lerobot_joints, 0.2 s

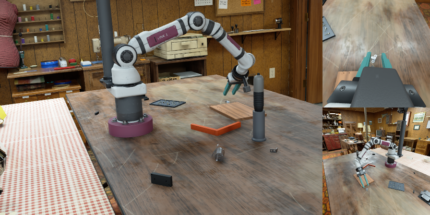R joints 1 65 70 39 70 -142, 516 171 50, 5 73 -68, 100 -9 -2, 32. Camera -315 -1402 450, 29 92 -25, 95 -32 -7
{"j1.pos": 0.7, "j2.pos": 64.6, "j3.pos": 70.1, "j4.pos": 38.8, "j5.pos": 69.8, "j6.pos": -142.2, "grip.pos": 39}

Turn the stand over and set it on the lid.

{"j1.pos": -0.8, "j2.pos": 61.1, "j3.pos": 75.3, "j4.pos": 41.2, "j5.pos": 62.6, "j6.pos": -133.0, "grip.pos": 59}
